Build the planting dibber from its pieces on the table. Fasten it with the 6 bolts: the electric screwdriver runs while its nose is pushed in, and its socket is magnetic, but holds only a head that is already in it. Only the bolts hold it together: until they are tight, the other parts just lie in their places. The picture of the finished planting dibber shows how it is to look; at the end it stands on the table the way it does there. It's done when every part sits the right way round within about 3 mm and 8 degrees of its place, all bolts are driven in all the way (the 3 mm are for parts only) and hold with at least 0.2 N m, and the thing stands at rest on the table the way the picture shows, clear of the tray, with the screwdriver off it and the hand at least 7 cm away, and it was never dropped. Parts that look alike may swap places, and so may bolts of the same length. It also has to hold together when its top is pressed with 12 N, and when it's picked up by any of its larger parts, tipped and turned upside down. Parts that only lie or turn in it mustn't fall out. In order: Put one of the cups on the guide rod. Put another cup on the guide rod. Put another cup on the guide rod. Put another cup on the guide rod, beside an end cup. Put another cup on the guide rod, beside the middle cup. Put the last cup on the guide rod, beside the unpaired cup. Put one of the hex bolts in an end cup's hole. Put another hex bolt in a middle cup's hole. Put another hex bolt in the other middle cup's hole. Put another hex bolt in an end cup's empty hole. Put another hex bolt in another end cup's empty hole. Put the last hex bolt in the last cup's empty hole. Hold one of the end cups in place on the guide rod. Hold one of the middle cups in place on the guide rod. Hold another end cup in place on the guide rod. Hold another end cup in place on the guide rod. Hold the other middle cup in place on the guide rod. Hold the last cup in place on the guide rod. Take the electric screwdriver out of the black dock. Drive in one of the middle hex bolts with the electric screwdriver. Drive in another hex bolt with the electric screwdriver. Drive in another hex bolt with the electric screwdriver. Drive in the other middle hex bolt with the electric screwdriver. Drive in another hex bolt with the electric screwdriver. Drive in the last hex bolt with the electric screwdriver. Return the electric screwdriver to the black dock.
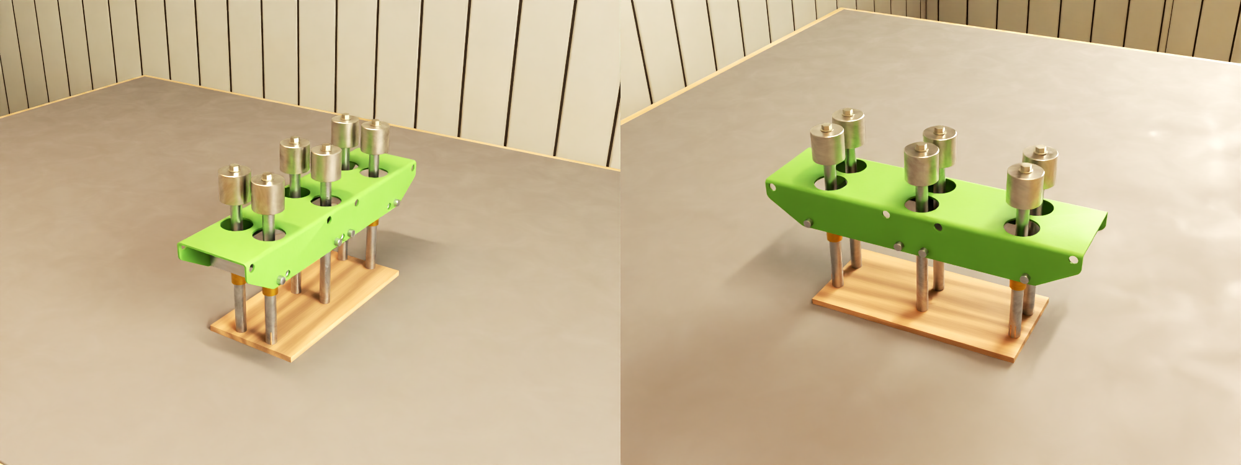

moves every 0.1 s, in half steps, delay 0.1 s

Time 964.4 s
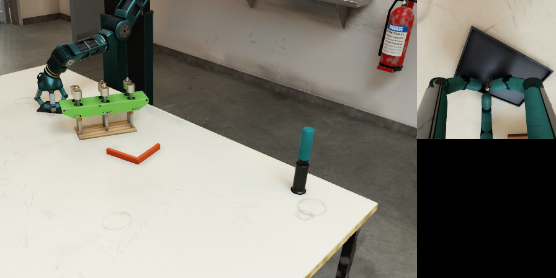C527 R359699684500600500598500482020t500481637i516509637m484509637e418627730

Rt500505500i496498500m504498500
Ri495497500m505497500
Rt500505500
Rt500504500i495497500m505497500
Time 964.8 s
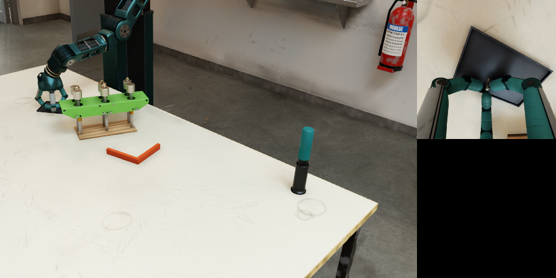C527 R359699684500600500598500482014t500485637i513508637m487508637e418627730

Rt500504500i495497500m505497500
Rt500504500i495497500m505497500
Rt500500499i499499499m501499499
Rt500502498i496498496m504498496
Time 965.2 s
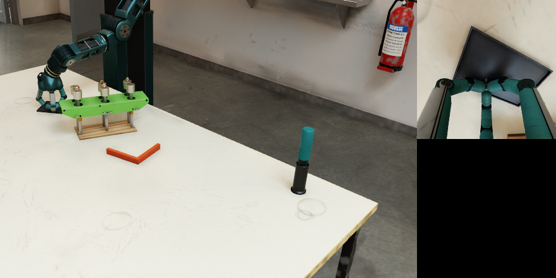C527 R359699684500600499598500482005t500489637i509505638m491505638e418627730

R500502500t500504496i494496493m506496493
Ri493496494m507496494
Rt500505497
R500500504
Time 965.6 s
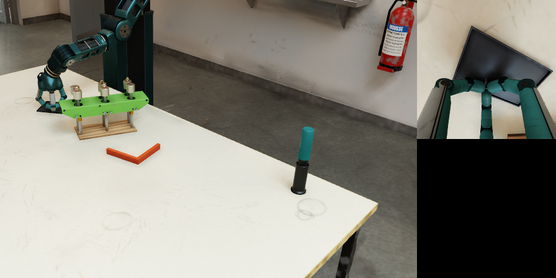C527 R359699684500600500598500482005t500488636i509505637m491505636e418627730

R502500508
R505502511
R504502514
R502502515
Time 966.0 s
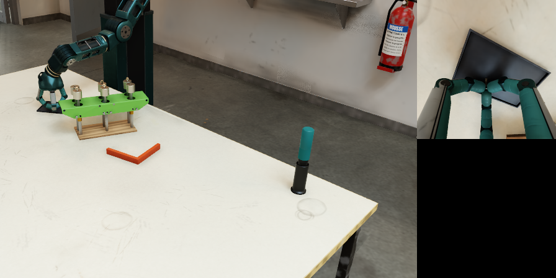C527 R359699685500600499598500482005t500488636i509505637m491505636e419628732

R503502512t500505496
R503502510
R502502508t500503498i496497497m504498497
Rt500501500i499499500m501500500
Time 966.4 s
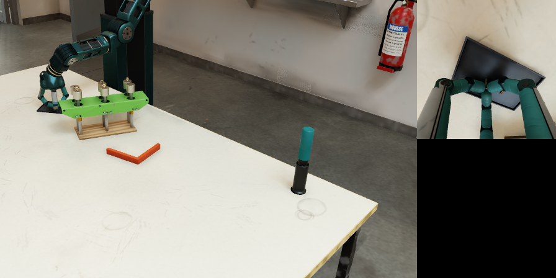C527 R360699688500600499598500482005t500488636i509505637m491505636e420630734

Rt500499500i501500500m499500500
Rt500498500i502501500m498501500
Rt500497500i503501500m498501500
Rt500497500i503502500m497502500
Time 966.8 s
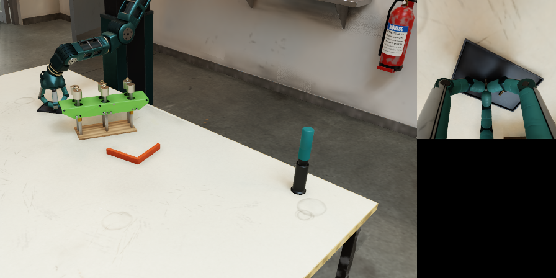C527 R360699689500600500598500482006t500488636i510506637m490506636e420631735

Rt500495500i505503500m495503500
hold
hold
hold
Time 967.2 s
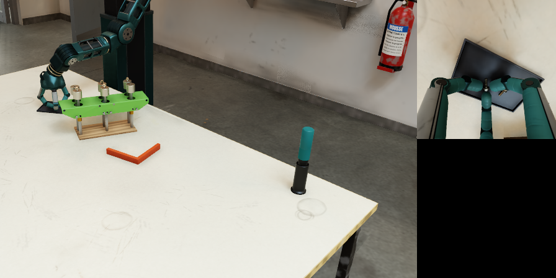C527 R360699689500600500598500482016t500483636i514508637m486508636e420631735

R500502500
R500506500
R500508500
R502506499
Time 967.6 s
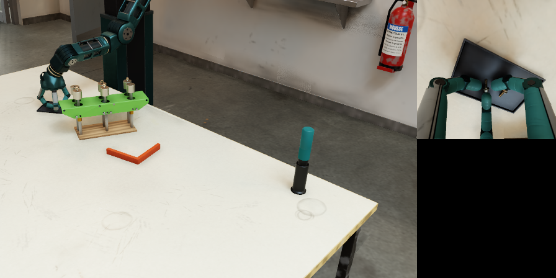C527 R360700689500600500598500482019t500482636i515509637m485509636e420631734

R502506499
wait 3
Rt500500501m499501501
hold
Rt500505501i496498501m504498501
Rt500505500
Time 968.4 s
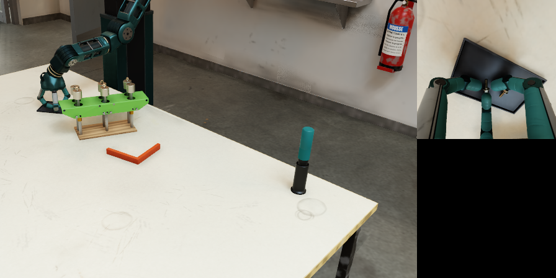C527 R360700688500600499598500482019t500482636i515509636m485509636e420630734

Ri496498500
Rt500504500i496498500m504497500
R501504502t500504500i496498500m504498500
R502500503t500504500i496498500m504498500
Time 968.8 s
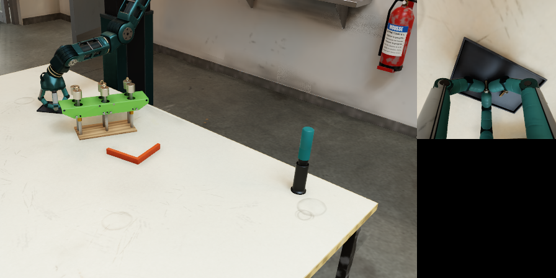C527 R360700688500600499598500482009t500487636i511506636m489506636e420630734

R502496503t500500499i498499498m502499498
R501492502t500502497i496498496m504497496
R499490498t500504496i494496494m507496494
Rt500504497
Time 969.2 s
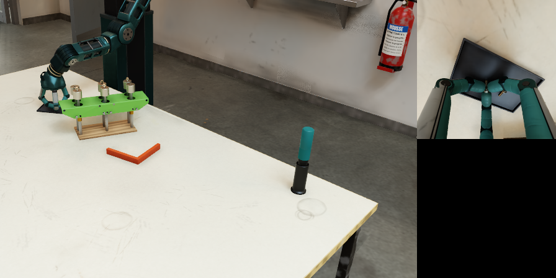C527 R360699688500600499598500482006t500488636i510506636m490506636e421631735

Ri495497496
hold
Ri495497497
hold
hold
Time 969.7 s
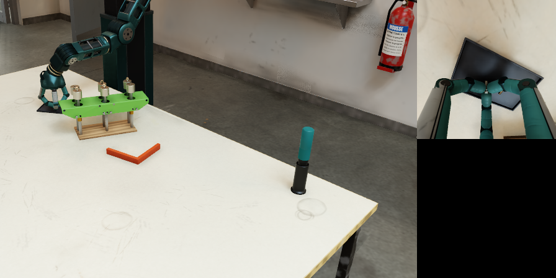C527 R360699688500600500598500482005t500489635i509505635m490505636e420631734

R502490499t500505496i492496494m509495493
R503474498497500499500t500507495i490495492m510494491
R508460490492500498500m511494491
R519446477483498492500i491495493
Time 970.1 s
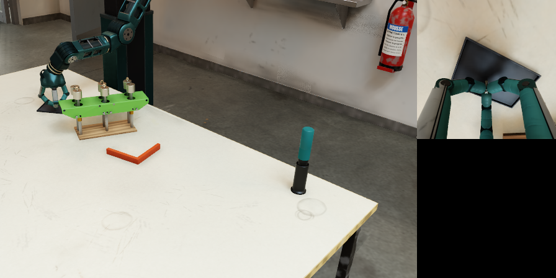C527 R361696688500600499598500482004t500490635i509505635m491505635e421631735

R530438461474496488500t500506496
R535434450467496485500
R539434446464494482500
R543436443461494482500
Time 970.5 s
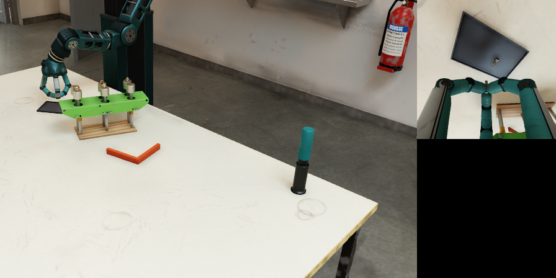C527 R366683680507598481598490485004t500490635i509505635m491505635e422633737

R544436441460494480500
R544436438460494480500
R544436438458494481500
R544438441458496481500
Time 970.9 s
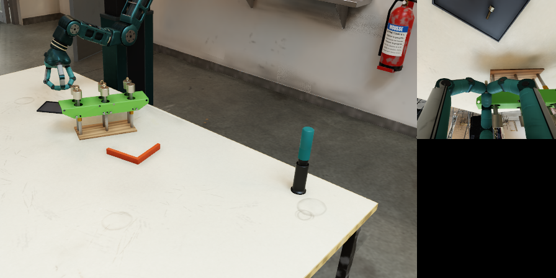C527 R376669666521587455596473495004t500490635i508505635m491505635e423634738

R542440442458494481500
R542442439458494481500
R544450441460494480500
R543458443464496482500
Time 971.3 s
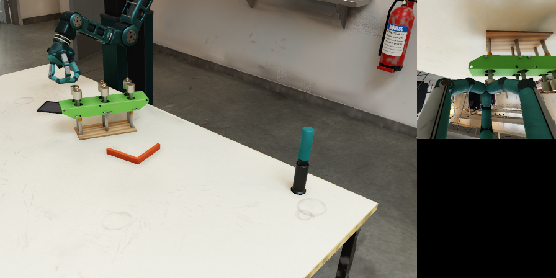C527 R386656653534565432592461509004t500490635i508505635m491505635e423635739

R536472452468496486500
R528488464475496490500
R515502479483498492500
R506512491
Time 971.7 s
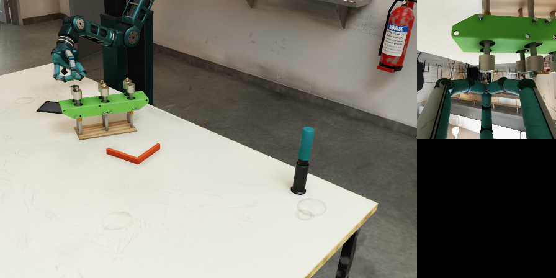C527 R394649642542544421587455521003t500490635i508505635m491505635e425635739

R502514499
hold
R500504500
hold
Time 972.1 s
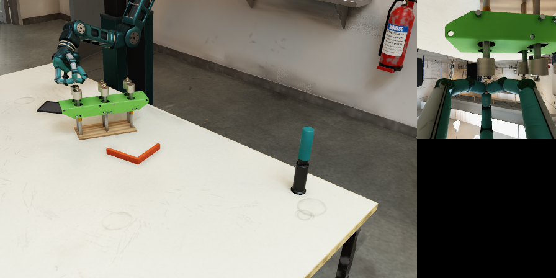C527 R395651641543541420586454523003t500490635i508505635m491505635e426636740

R500500500
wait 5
Ri491496494m510493492
Rm510493492
Ri491496494m510493492
Ri491496494m510493492
R500502500i491496494m510493492
R502506499i491496494m510493492
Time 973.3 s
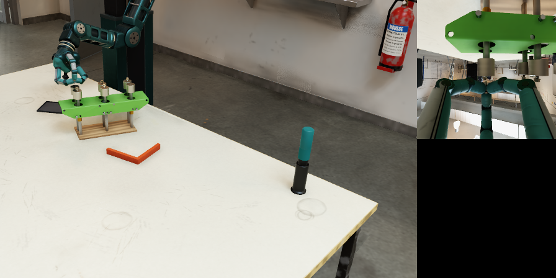C527 R395651641543541420586454523003t500490635i508505635m491505635e426636740

R502510499i491496494m510493492
R502508499i491496494m510493492
R500506500i491496494m510493492
R502504499i491496494m510493492
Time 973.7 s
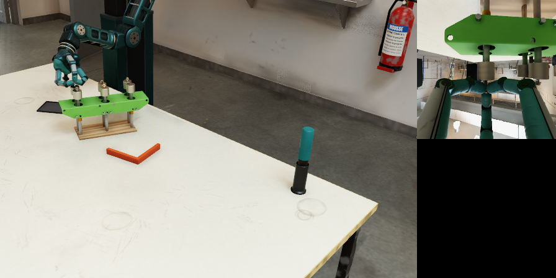C527 R395652640543541420586454523003t500490635i508505635m491505635e426636740

Ri491496494m510493492
R501502497i491496494m510493492
R501502497m510493491
R501500497497500499500i491496494m511493492
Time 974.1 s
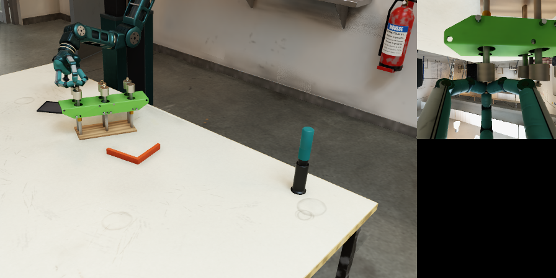C527 R395653640543541420586454523003t500490635i508505635m491505635e426636740

R501500497493500497500i491496494
R500500500490498495500i491496494
R499500503486500492500t500505497i491496494m511493491
R498502504483500492500i491496494m511493491
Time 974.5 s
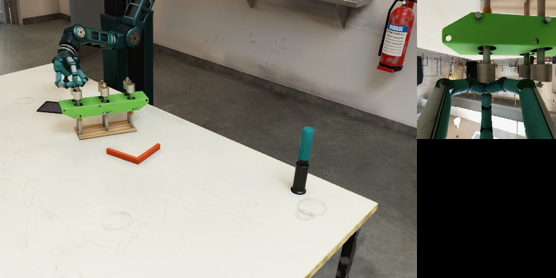C527 R395653639545536418585453526003t500490635i508505635m491505635e426637741

R498502504483500492500i491496494m511493491
R499500503485500490500i491496494m511493491
R499500503486500492500i491496494m511493491
R499502503490500495500i491496494m511493491
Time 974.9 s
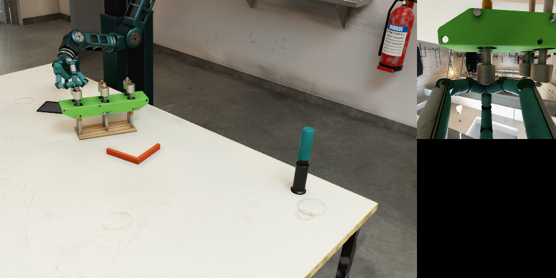C527 R395652640546523415582451531003t500490635i508505635m491505635e427638743

R499502503493500497500i491496494m511492491
Ri491496494m511492491
Ri491496494m511492491
Ri491496493m511492491
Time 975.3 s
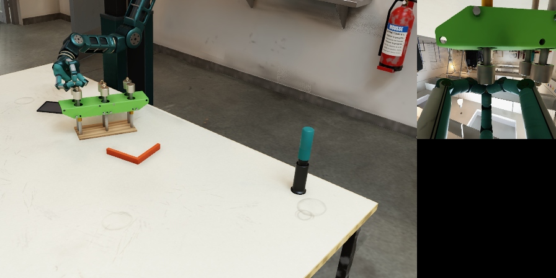C527 R395652640547517413580451534003t500490635i508505635m491505635e427638744

Ri491496493m511492491
Ri491496493m511492491
Ri491496494m511492491
Ri491496494m511492491
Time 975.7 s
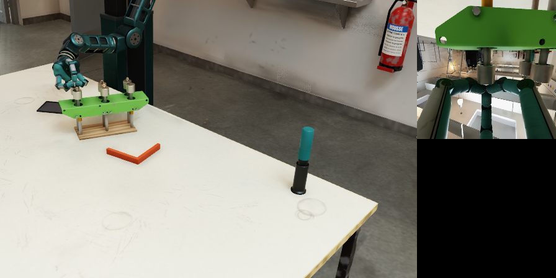C527 R395652640547517414580451534003t500490635i508505635m491505635e427638744

Ri491496494m511492491
Ri491496493m511492490
Ri491496493m510492490
Ri491496494m510492491
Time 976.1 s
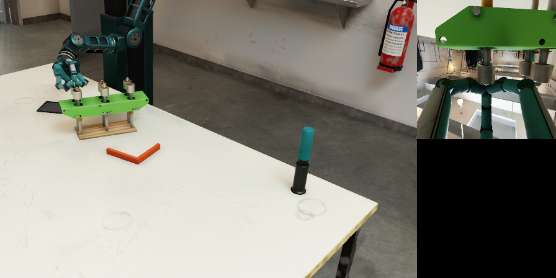C527 R395652640547517414580451534003t500490635i508505635m491505635e427638744

Ri491497493m510492491
Ri491497493m510492491
Rt500504497i493497495m509493493
Rt500503498i495499497m507494494
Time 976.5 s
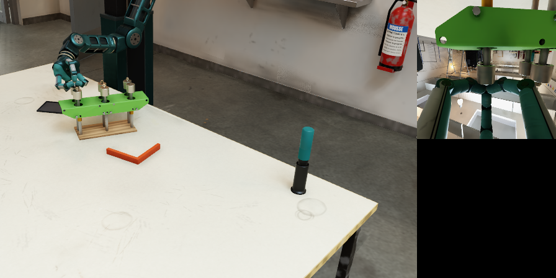C527 R395652640547517414580451534003t500490635i508505635m491505635e427638744

Rt500502499i497500498m505495496
Rt500501499i498500499m504496496
Ri498500499m504496497
Rt499500500i499501500m503496498
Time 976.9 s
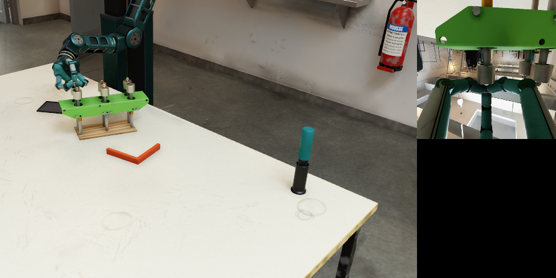C527 R395652641547517414580451534005t500489635i509505635m490506635e427638744

Ri499501500m503497498
Ri499501500m502497498
Ri499501500m502498499
Rm501499500
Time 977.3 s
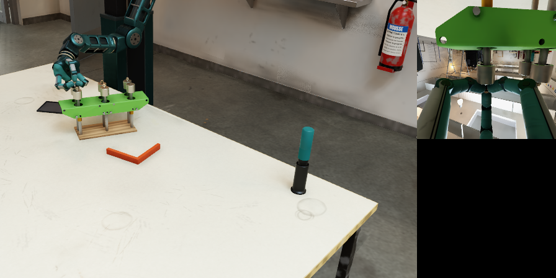C527 R395652641547517414580451534006t500489635i509505636m490506636e427638744

Rt500499500i501500500m499500500
Rt500498500i501501500
Rt500497500i502501500m498501499
hold
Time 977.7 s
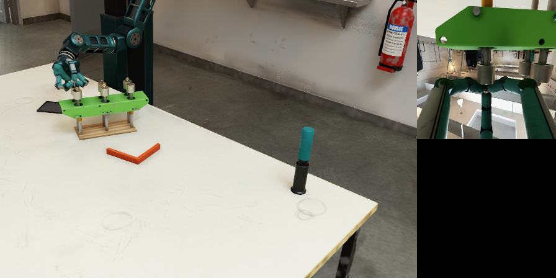C527 R395652641547517414580451534008t500488635i510506636m489506636e427638744

Ri502501500
hold
Rt500497500i503502500m499501500
hold
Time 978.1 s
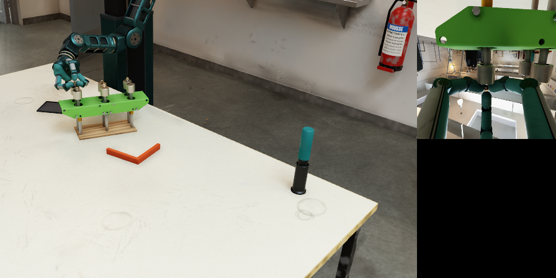C527 R395652641547517414580451534010t500487635i511507635m488507636e427638744

R500500500t500495500i505503500m497502500
Rt500495501i505503501
R500498500t500494502i506503502m497502501
R501496502t500495503
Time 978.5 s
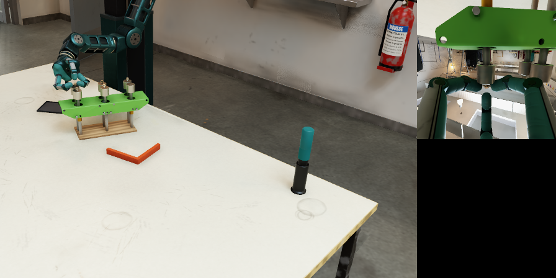C527 R395652641547518414580451534019t500482635i516509635m485509636e427638744

R500494500t500496502i503502501
R498490501i499500500
R498488501t500501500i498499500
Rt500503500
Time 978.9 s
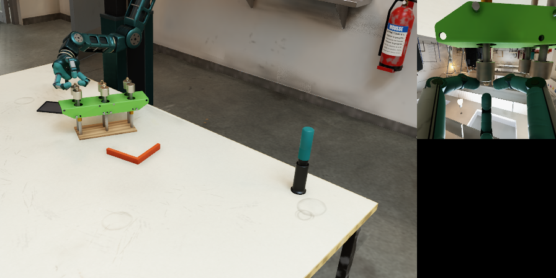C527 R395651641547517414580451534025t500477637i519511637m484509636e427638744

Rt500503499
hold
hold
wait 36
R498494504503500501500t500501499i498499499m502499499
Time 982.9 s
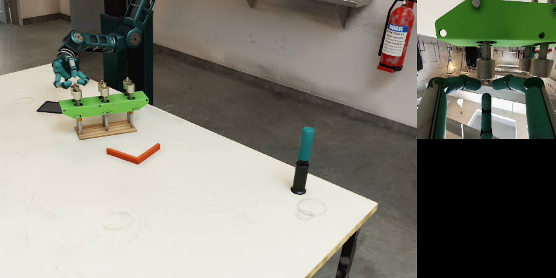C527 R394650641547517414580451534022t500480636i517510637m484509636e427638744

R492482514505500504500t500502499i497498498m503498498
R484486528513496511500
R475510543525492522500t500500501i500500501m499501501
R469528554535488530500
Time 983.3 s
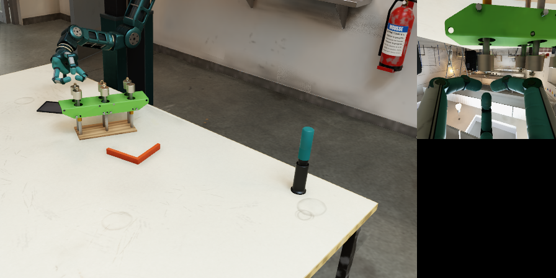C527 R392649645547527416582453532017t500482635i514508635m486508635e426638745

R469542556541486533500
R469548556542486535500
R469552556542486535500
R469556556542486535500
